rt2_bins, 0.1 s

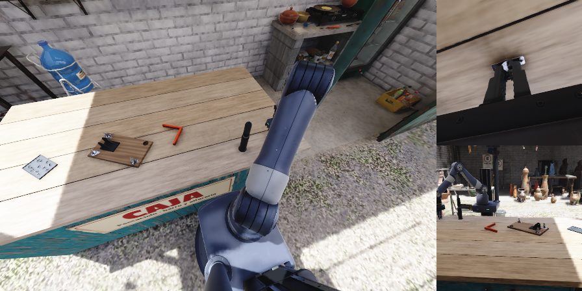R 434 -345 790, 0 0 -100, -4 -100 0, 13. Base. Camera 9 130 1469, 54 -18 -82, -31 -95 0

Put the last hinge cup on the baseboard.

0 129 128 133 128 128 128 255 128 128 128
